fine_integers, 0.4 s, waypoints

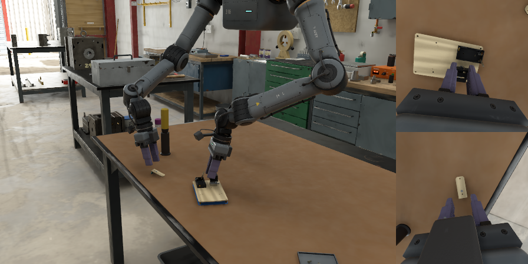R 433 -68 56, -13 20 -97, 84 54 0, 38. L 302 164 64, 24 -10 -97, -35 -94 1, 24. Base. Camera 944 1218 594, -47 -84 -29, -87 49 1
43336,-6766,5642,-14044,-25682,-1654,3803,30218,16392,6370,30113,-5489,3954,2425,0,0,0

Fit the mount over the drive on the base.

43337,-6765,5645,-14003,-25696,-1798,3803,30216,16409,5791,30139,-5452,3960,1553,-3,-8,-3
